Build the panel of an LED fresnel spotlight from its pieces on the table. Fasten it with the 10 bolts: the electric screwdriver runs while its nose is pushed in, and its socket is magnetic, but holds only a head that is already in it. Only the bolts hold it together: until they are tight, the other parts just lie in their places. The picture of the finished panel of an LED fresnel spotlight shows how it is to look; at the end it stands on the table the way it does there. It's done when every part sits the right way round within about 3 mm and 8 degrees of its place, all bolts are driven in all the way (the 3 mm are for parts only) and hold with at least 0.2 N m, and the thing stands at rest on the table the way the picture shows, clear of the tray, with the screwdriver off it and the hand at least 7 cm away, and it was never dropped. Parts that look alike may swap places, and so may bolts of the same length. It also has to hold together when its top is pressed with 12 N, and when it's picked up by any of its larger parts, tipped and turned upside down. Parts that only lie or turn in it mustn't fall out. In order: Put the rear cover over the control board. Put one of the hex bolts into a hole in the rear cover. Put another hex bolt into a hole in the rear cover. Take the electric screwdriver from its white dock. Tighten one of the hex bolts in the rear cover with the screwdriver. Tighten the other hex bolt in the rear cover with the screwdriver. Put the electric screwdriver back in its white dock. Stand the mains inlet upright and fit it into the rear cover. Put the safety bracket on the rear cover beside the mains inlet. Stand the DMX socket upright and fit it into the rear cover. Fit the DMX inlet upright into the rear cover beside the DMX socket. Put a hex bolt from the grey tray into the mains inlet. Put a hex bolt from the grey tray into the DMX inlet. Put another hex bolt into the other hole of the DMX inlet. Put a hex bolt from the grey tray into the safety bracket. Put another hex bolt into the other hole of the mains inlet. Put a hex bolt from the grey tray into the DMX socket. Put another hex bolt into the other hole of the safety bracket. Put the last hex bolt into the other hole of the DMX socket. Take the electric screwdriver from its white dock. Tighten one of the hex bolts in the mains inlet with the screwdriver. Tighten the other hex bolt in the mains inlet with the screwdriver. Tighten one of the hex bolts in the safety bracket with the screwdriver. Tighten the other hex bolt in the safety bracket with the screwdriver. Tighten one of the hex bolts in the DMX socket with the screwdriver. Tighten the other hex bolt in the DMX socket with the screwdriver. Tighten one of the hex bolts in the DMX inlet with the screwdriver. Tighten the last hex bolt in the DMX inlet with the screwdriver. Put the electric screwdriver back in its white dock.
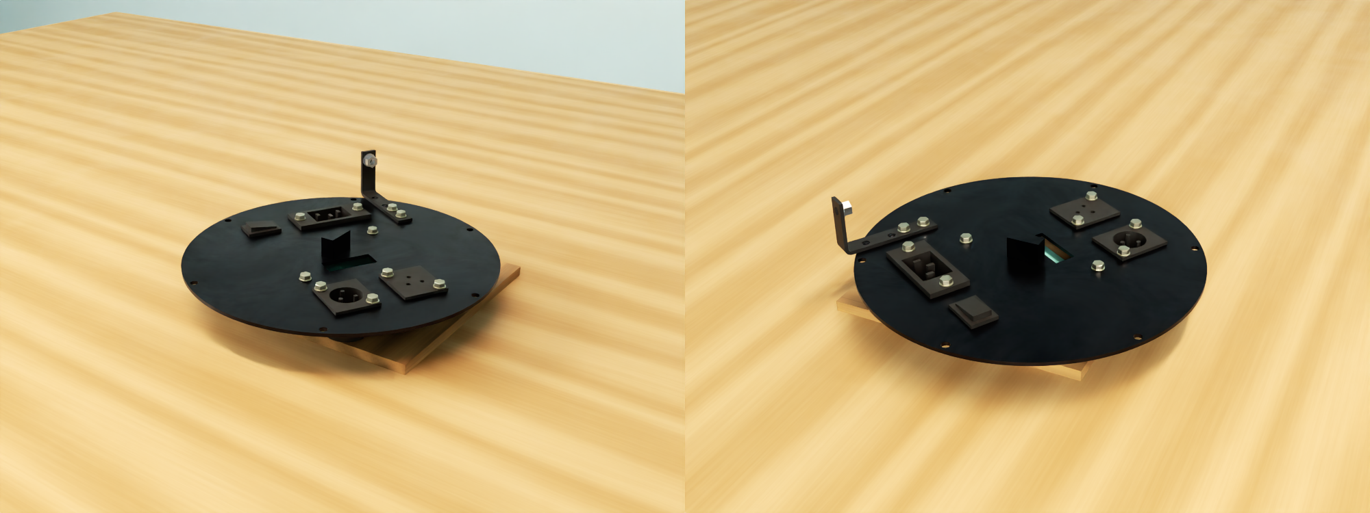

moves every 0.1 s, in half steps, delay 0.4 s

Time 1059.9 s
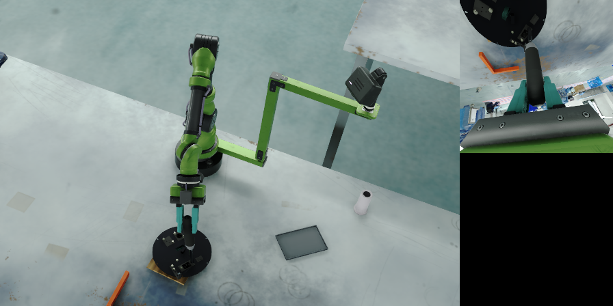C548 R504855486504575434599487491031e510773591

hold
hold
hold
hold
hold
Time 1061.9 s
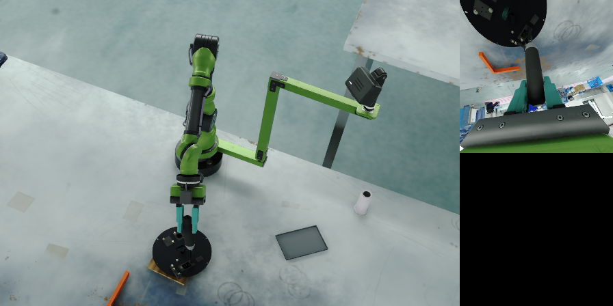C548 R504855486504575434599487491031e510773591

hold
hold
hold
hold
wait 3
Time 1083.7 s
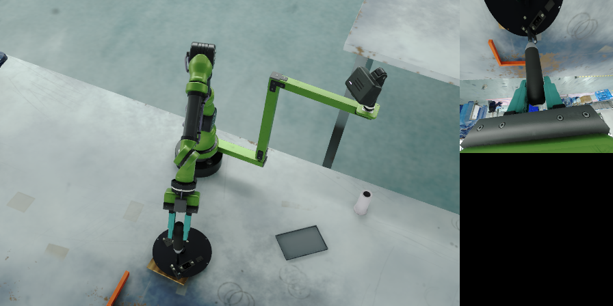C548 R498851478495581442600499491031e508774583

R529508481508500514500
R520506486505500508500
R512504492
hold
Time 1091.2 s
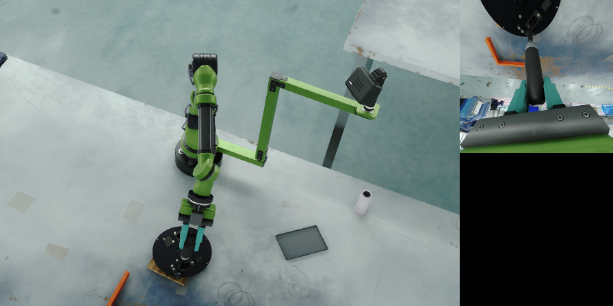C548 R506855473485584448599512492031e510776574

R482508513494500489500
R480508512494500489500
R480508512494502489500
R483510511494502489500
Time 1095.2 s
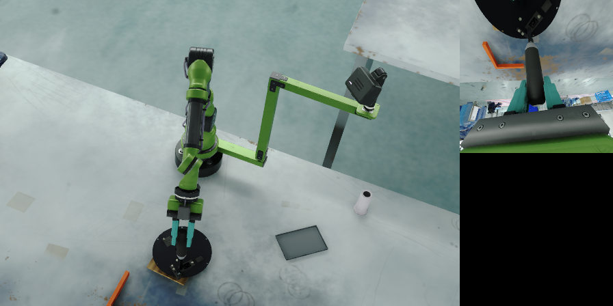C548 R501856476495582442600500491031e507775579

hold
hold
hold
hold
hold
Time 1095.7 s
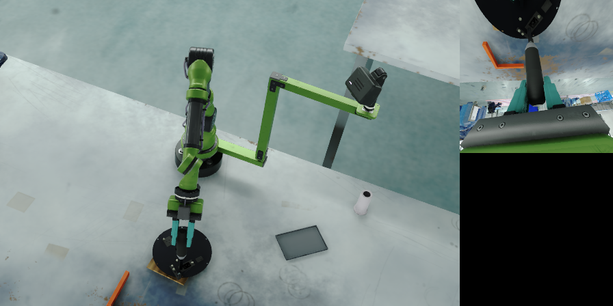C548 R501856476495582442600500491031e507775579

hold
hold
hold
hold
hold
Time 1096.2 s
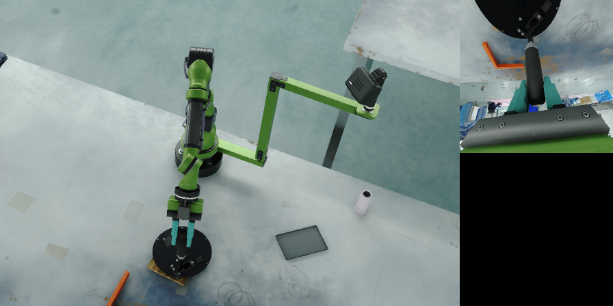C548 R501856476495582442600500491031e507775579

hold
hold
hold
hold
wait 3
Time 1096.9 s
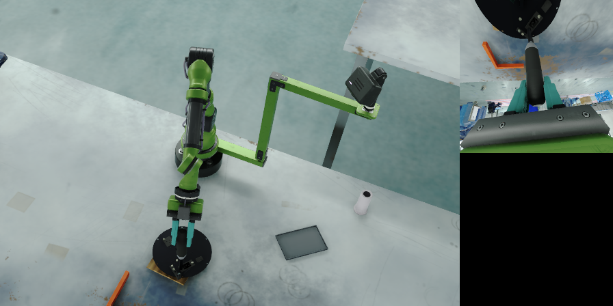C548 R501856476495582442600500491031e507775579

hold
hold
hold
hold
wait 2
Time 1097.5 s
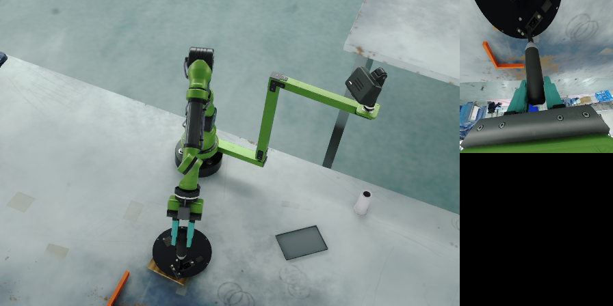C548 R501856476495582442600500491031e507775579

hold
hold
hold
hold
hold
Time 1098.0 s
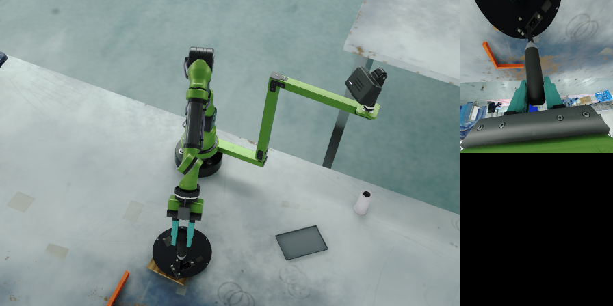C548 R501856476495582442600500491031e507775579

hold
hold
hold
hold
hold
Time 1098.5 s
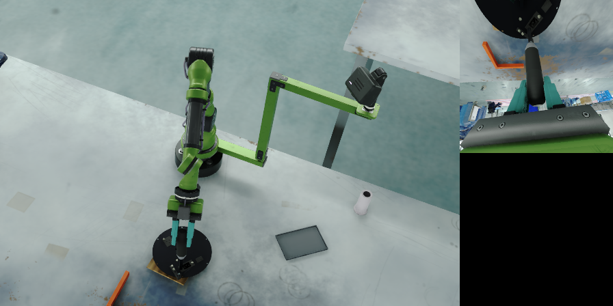C548 R501856476495582442600500491031e507775579

hold
hold
hold
hold
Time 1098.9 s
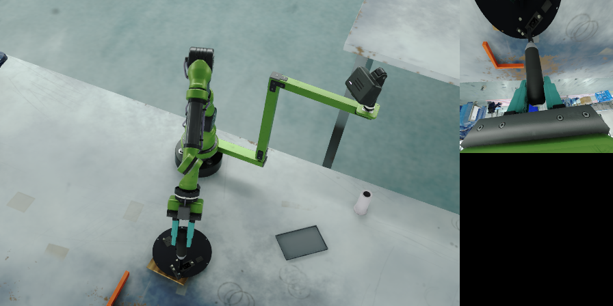C548 R501856476495582442600500491031e507775579

hold
hold
hold
hold
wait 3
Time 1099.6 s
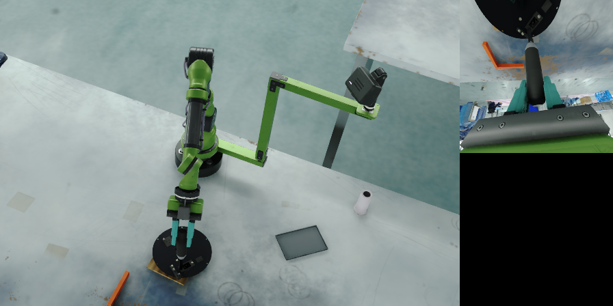C548 R501856476495582442600500491031e507775579

R499508502
R497506501
R497502501
R497498501500500500500
R495498502501500498500
R489498502500500494500
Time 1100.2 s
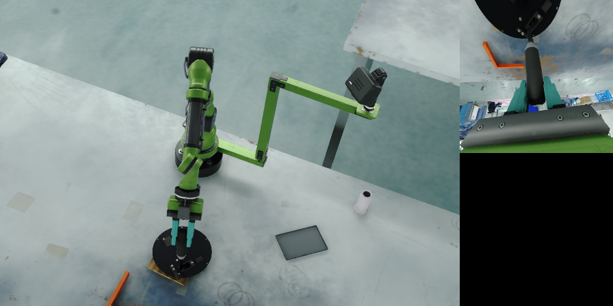C548 R501856476495581442600500491031e507775579

R480500503501500487500
R471502504499500480500
R462504505499500474500
R457506505498502471500
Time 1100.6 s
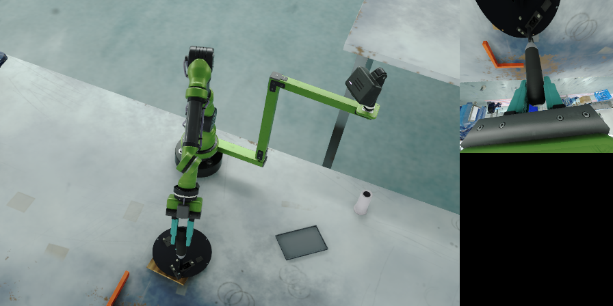C548 R500855476496581442600499491031e507775580

R455508504499502470500
R455508504499500470500
R460508504498500471500
R467508502499500476500
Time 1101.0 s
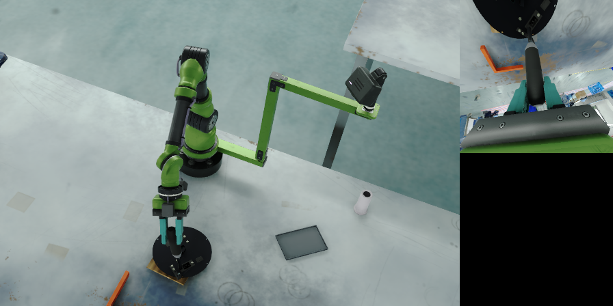C548 R493855477510580441598481492031e503775579

R476504501498500484500
R487496501499500491500
R502486501500500500500
R513480501501500509500
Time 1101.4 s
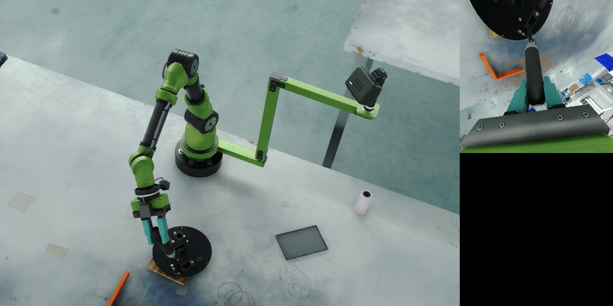C548 R484858478528575439591460492031e494777577

R524474499503500520500
R529474498504500529500
R529476498502500533500
R524480499502500533500
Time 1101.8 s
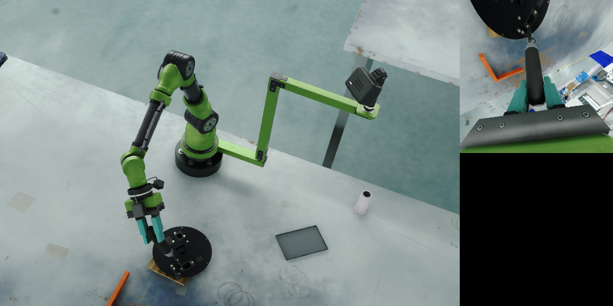C548 R483856478531573439590456492031e491778576

R520486499503500531500
R517494500502500529500
R513500501502500522500
R511504500501500515500
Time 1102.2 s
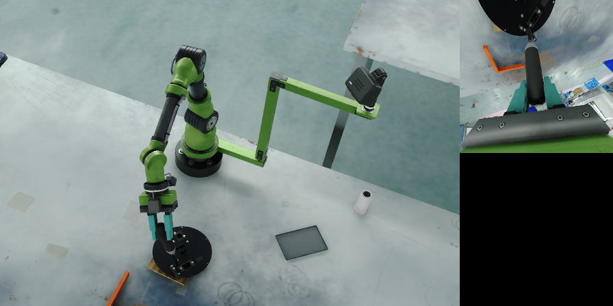C548 R488852477516579441596474492031e500775580

R505504498499500508500
R503500499500500504500
R500498500
hold
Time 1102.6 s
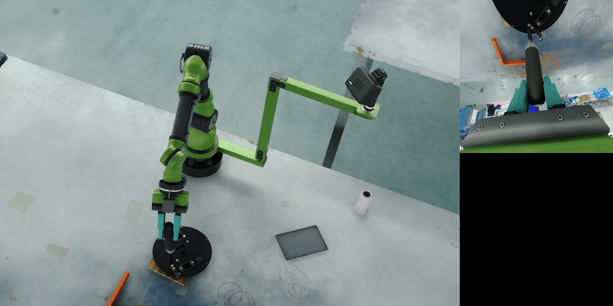C548 R491851477499582442600495491031e505774582

hold
hold
hold
hold
